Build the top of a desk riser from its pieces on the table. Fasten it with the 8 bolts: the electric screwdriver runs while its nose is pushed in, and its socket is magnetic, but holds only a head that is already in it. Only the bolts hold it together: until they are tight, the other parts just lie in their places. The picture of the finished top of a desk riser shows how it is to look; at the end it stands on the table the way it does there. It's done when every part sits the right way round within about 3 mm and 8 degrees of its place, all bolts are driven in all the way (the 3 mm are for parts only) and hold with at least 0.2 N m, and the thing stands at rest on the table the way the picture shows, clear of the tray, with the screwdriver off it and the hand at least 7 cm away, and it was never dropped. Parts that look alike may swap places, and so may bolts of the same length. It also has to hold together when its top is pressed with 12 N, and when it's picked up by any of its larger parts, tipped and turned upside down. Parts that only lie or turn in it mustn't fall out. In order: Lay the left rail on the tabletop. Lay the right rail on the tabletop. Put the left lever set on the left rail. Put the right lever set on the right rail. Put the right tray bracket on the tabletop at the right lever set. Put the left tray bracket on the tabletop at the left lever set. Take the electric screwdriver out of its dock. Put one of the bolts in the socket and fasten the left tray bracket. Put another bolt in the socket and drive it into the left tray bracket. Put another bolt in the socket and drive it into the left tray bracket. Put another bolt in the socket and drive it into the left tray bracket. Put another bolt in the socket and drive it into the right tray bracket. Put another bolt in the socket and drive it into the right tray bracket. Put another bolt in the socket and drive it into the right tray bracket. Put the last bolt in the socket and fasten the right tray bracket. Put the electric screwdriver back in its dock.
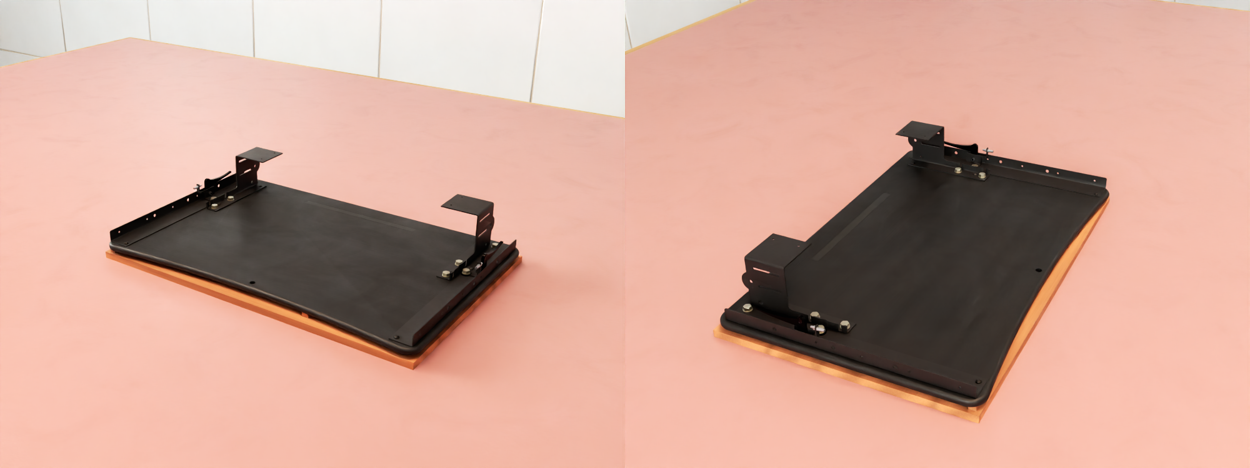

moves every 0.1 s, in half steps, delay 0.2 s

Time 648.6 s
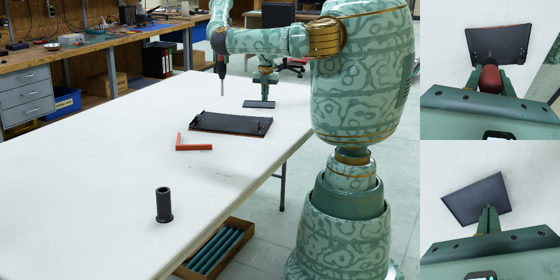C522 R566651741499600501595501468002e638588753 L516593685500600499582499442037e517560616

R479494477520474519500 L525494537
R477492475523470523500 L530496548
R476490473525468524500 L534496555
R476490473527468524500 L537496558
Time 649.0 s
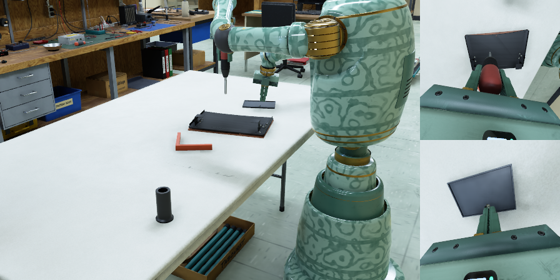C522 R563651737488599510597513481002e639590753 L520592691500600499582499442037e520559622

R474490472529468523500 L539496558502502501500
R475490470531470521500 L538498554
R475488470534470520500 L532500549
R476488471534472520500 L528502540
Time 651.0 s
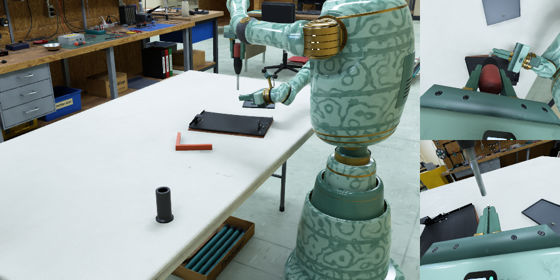C522 R535639713421523557559501581002e624607736 L534595714500600499581500442037e539556643

hold
hold
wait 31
L502502501
L505510503
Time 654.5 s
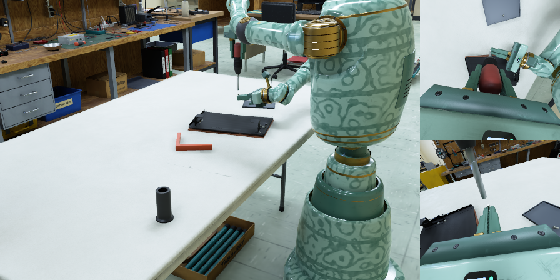C522 R533639715421523557558501581002e623606736 L534595714500600499581500442037e539556643

L505516503
L504516501
L504510501
L504504499
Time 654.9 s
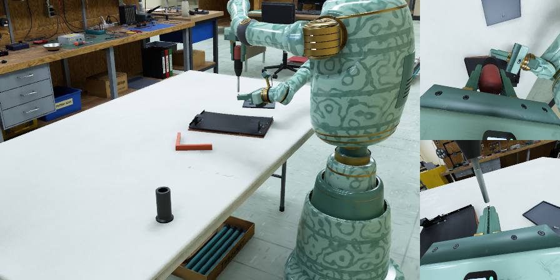C522 R533639715421523557558501581002e623606736 L534598714500600499581500442037e540557643

L501502498
L499500498
hold
R502496499501500502500
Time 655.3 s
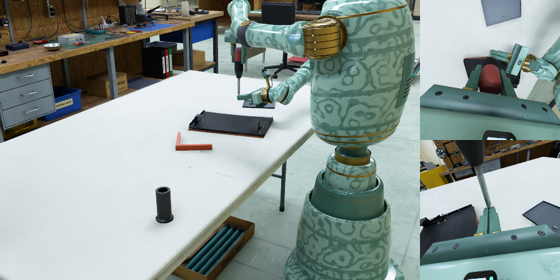C522 R533639715421523557558501581002e623606736 L535600714500600499581500442037e540559643

hold
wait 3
L501500498498494501500
L499500498498472501500
L499500498500452500500
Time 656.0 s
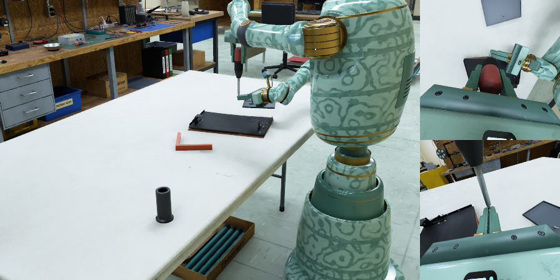C522 R533639715421523557558501581002e623606736 L535600714500600499581499442037e540559643

L501498498500444500500
L503498495501442502500
L503496497500442500500
L501496498500442500500
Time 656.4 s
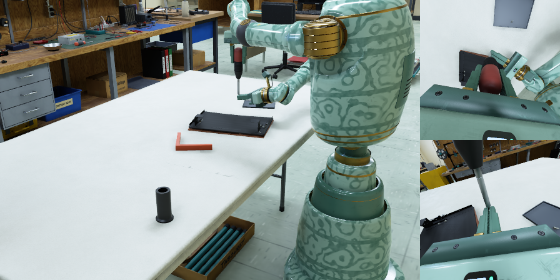C522 R533638715421522557558501581002e623606736 L534600714500600499596499473037e540558643

L503496497498442501500
L503496497500442500500
L502496499500440500500
L502496499498442501500
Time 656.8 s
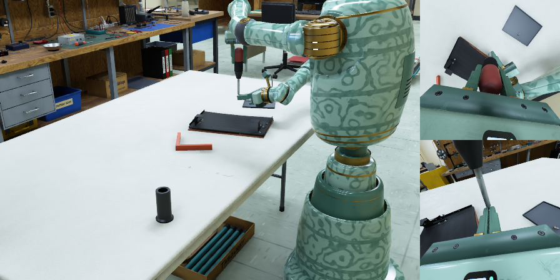C522 R533638714421522557558501581002e623606736 L535600714500600500599500516037e538557642

L502496499500444500500
L501496498500442500500
L501496498500442500500
L501496498500446500500
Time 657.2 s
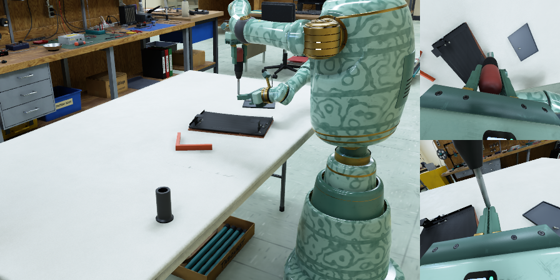C522 R533638715421522557558501581002e623606736 L534600714501600500583499556037e538555642

L502494499498468501500
hold
hold
L501494498500500500500
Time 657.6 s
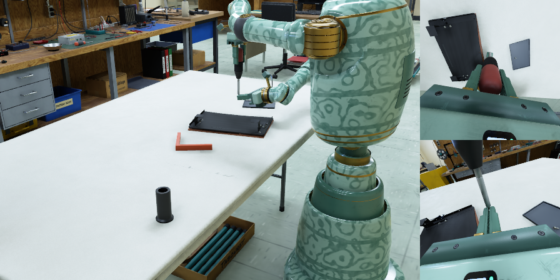C522 R533638714421522557558501581002e623606736 L534600714501600500562499579037e537553641

hold
hold
hold
hold
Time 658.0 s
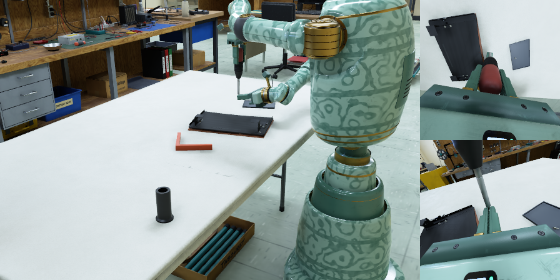C522 R533638715421522557558501581002e623606736 L534600714501600501562499579037e537553641

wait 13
R500502500499500498514
hold
hold
hold
R503498495
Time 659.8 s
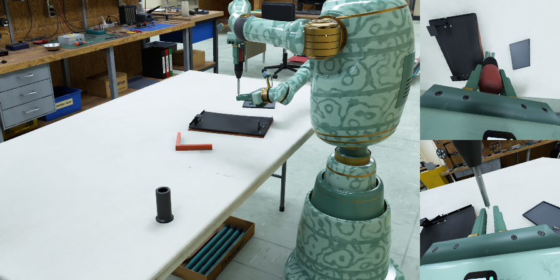C522 R533639715421523557558501581016e623606736 L534600714501600500562499579037e537553641

R508496492
R513496486498500501500
R517494479496500501500 L502492499
R513494472491500498500 L496492495500504500500
